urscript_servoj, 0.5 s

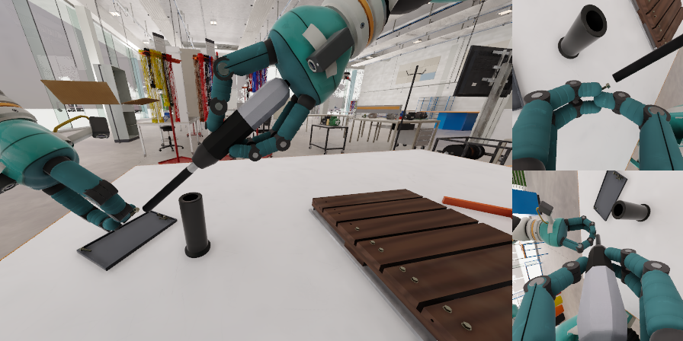R joints 98 69 -75 125 -73 35 -28, 401 10 230, 2 76 -65, 14 -65 -75, 19, tips 0 -18 144, 12 17 146, -12 19 146. L joints 92 86 -91 123 -60 35 -91, 396 146 118, 0 -64 -77, -59 -62 52, 0, tips 0 4 129, 12 -4 130, -12 -2 130. Torso joints 438. Base. Head -4 20. Camera 197 -7 256, 94 -7 -34, -8 -100 0
servoj([1.7135, 1.2092, -1.3175, 2.1865, -1.2796, 0.6056, -0.4807]) # right
rq_move(218) # right
set_thumb([0.000, -0.018, 0.144]) # right
set_index([0.012, 0.017, 0.146]) # right
set_middle([-0.012, 0.019, 0.146]) # right
servoj([1.6019, 1.4965, -1.5854, 2.1483, -1.0480, 0.6187, -1.5854]) # left
rq_move(255) # left
set_thumb([0.000, 0.004, 0.129]) # left
set_index([0.012, -0.004, 0.130]) # left
set_middle([-0.012, -0.002, 0.130]) # left
set_torso([0.438])
set_base([0.000, 0.000, 0.0000])
set_head([-0.0756, 0.3485])

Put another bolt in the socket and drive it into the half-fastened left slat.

servoj([1.7301, 1.1854, -1.3243, 2.1821, -1.3034, 0.6020, -0.4424]) # right
rq_move(247) # right
set_thumb([0.000, 0.010, 0.130]) # right
set_index([0.012, -0.004, 0.136]) # right
set_middle([-0.012, -0.004, 0.136]) # right
servoj([1.6032, 1.4980, -1.5843, 2.1495, -1.0473, 0.6202, -1.5843]) # left
set_thumb([0.000, -0.001, 0.125]) # left
set_index([0.012, 0.001, 0.127]) # left
set_middle([-0.012, 0.001, 0.127]) # left
set_base([0.000, 0.000, -0.0002])
set_head([-0.0739, 0.3485])
